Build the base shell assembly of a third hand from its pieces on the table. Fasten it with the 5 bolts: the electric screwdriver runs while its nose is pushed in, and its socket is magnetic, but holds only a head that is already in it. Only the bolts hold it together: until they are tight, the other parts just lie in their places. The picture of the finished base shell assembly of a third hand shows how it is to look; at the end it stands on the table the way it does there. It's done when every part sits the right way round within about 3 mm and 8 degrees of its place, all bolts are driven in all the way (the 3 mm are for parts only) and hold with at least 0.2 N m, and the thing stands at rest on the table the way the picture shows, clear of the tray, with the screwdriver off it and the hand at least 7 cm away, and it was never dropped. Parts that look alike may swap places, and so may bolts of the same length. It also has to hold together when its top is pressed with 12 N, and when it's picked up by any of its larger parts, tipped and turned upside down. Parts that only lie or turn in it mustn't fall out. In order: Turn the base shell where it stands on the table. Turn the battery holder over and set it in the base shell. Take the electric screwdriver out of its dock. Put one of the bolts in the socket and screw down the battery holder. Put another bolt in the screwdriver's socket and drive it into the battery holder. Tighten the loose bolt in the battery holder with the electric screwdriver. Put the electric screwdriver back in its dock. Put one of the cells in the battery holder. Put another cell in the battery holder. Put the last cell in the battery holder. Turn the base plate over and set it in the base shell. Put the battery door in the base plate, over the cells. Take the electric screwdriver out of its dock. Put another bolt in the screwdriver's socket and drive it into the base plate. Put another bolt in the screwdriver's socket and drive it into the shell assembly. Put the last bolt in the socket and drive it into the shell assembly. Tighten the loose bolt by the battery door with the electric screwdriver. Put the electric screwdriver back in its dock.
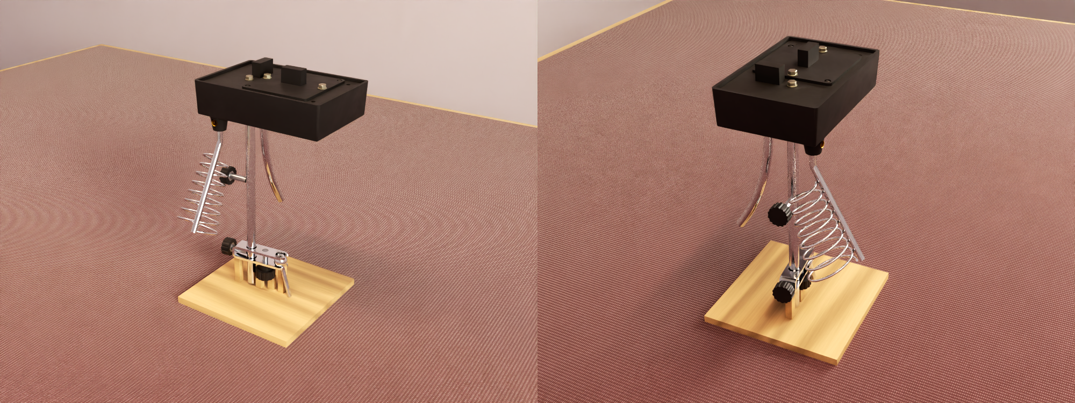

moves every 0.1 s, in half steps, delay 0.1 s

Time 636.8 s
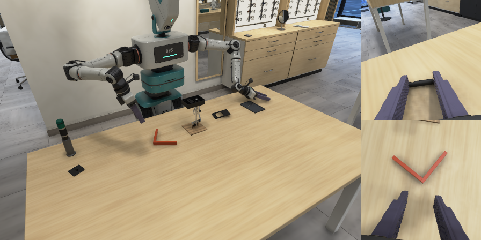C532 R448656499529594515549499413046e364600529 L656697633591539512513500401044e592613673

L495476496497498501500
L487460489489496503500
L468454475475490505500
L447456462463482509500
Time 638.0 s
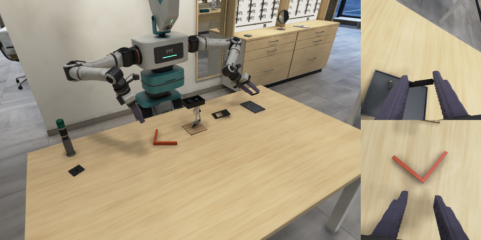C532 R448656499529595515549499413046e364601529 L621673607575566509560439448044e593608670

L426462438455458515500
L426464438456456513500
L423466435458454513500e502494423
L421470434461452517500e499476420
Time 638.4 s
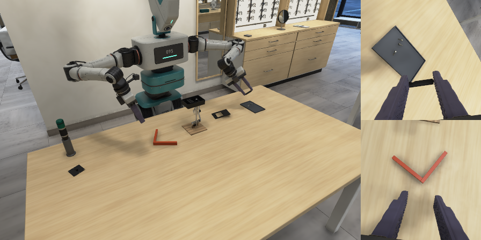C532 R448655499529595515549499413046e364602529 L605664593564576508577436494044e595608656

L422470436463452517500e496460423
L424470437463450515500e491452425
Re499504502 L424470437465448516500e486446428
L423472435467448517500e479440430
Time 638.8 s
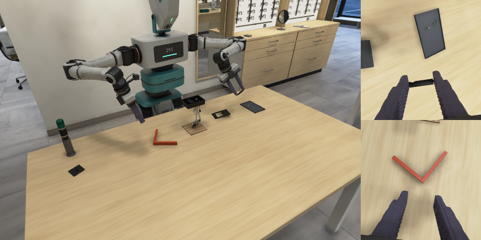C532 R448655499529595515549499413046e364600529 L585657577550586506576453545044e593597635

L419478433469446517500e472444432
L418478431471444518500e469450433
L418480431473444518500
L418482431475444517500e468490439
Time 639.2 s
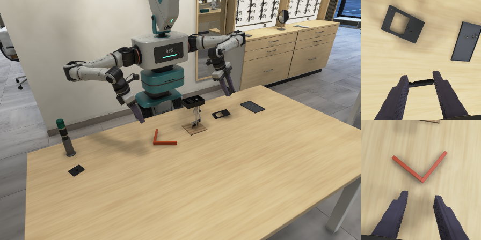C532 R448655499529595515549499413046e364601529 L569653564538592505557472578044e588588623

L417486433477444518500
L415484432479444518500
L419484433481442519500
L421486434484440518500e458498448
